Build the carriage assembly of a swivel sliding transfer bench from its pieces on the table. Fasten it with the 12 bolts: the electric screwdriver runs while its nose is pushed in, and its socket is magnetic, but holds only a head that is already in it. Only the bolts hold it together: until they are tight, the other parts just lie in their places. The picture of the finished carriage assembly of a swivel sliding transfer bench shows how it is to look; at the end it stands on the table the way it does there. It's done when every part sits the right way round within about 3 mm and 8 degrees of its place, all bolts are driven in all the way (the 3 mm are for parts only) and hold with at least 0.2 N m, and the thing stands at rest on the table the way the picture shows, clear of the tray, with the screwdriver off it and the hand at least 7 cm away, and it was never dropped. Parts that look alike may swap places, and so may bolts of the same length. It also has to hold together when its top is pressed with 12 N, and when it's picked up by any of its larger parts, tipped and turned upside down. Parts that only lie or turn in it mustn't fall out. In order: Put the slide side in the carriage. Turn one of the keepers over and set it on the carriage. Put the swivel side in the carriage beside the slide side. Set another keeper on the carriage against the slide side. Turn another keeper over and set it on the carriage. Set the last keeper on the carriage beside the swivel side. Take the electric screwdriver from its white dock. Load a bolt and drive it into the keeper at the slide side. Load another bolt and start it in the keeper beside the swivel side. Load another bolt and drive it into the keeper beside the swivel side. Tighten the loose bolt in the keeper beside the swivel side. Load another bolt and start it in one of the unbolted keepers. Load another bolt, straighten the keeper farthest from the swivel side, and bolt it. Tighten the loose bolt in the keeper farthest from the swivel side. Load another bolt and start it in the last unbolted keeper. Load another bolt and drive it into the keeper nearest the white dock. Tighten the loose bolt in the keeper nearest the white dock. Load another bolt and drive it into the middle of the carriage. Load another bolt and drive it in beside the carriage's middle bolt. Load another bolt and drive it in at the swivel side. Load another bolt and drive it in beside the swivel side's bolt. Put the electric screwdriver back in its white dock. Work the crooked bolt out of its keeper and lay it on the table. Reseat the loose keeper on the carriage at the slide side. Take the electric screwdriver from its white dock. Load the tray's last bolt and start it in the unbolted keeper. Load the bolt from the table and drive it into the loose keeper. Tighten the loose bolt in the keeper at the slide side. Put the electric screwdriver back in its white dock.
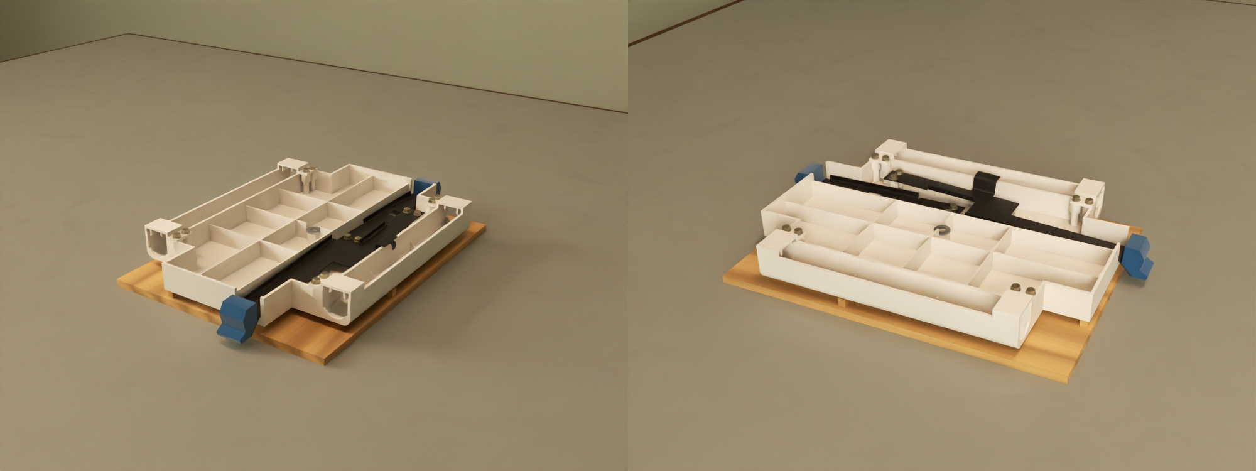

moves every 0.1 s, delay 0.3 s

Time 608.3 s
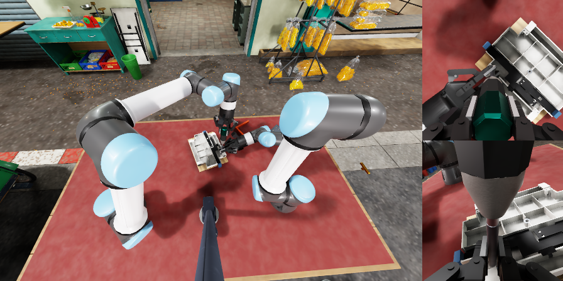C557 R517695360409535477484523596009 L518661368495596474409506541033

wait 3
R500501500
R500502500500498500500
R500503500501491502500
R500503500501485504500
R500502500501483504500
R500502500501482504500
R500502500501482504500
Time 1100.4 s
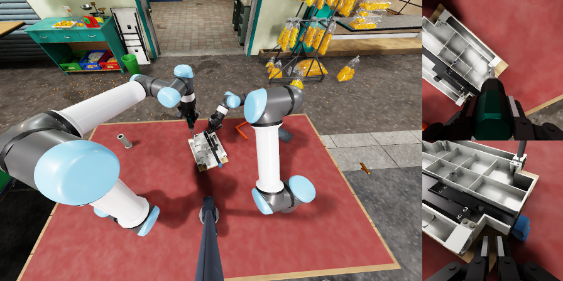C557 R499709407452564439421500562007 L470657387497600496411499545033

L500500500
hold
L500501500
L499500501
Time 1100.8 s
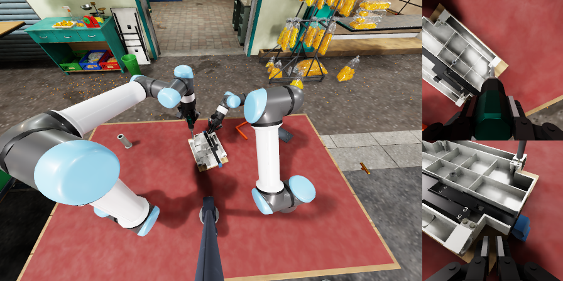C557 R499709407452564439421500562007 L470657387497600496411499545033

L499500501
hold
L500501500
hold
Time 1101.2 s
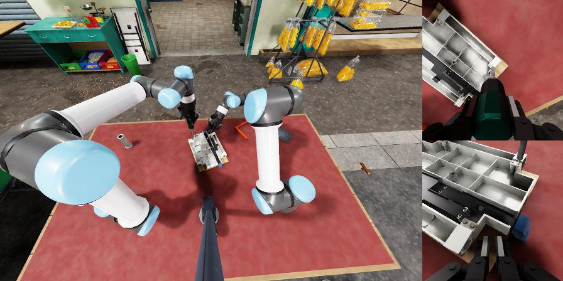C557 R499709407452564439421500562007 L469658388497600496411500545033

hold
L500500500
L499501500
hold
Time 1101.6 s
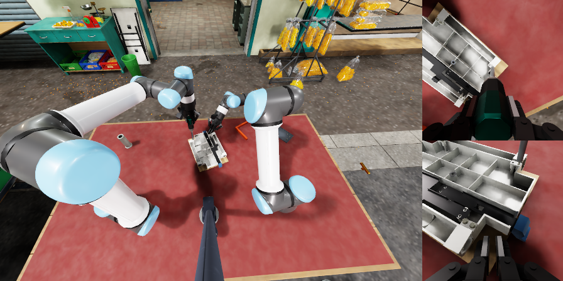C557 R499709407452564439421500562007 L469658388497600496411500545033

L500500499
L501500499
L501500500
L501501501
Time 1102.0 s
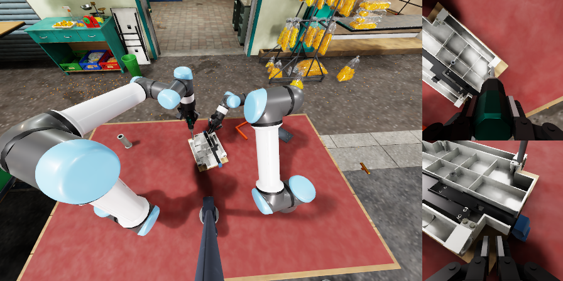C557 R499709407452564439421500562007 L469659387498600496411500545033

hold
L500501501
L499501501
hold
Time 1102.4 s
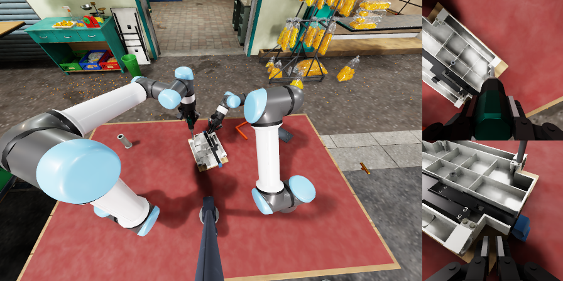C557 R499709407452564439421500562007 L470659388497600496411499545033

L499500499
hold
L500501498
L501501499
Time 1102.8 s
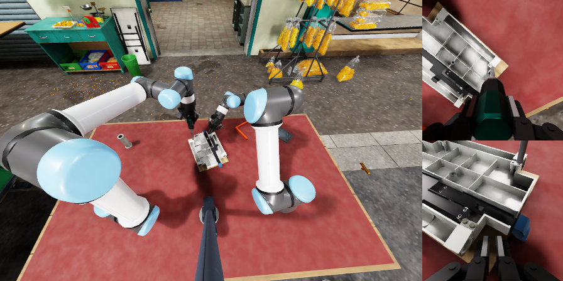C557 R499709407452564439421500562007 L469659388498600496411500545033

hold
L501501500
hold
hold
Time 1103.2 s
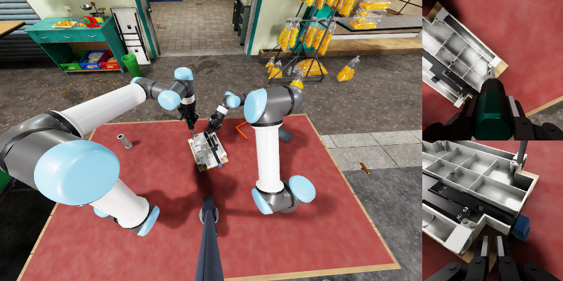C557 R499709407452564439421500562007 L470659387497600497411499545033

L500501500
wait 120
L499501500
L498501499500500498500
L497501499501500498500
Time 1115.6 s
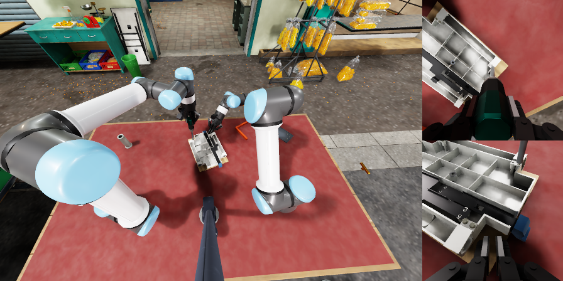C557 R499709407452564439421500562007 L470659387497600497411499545033

L497500499501500498500
L497501499
hold
L500500500
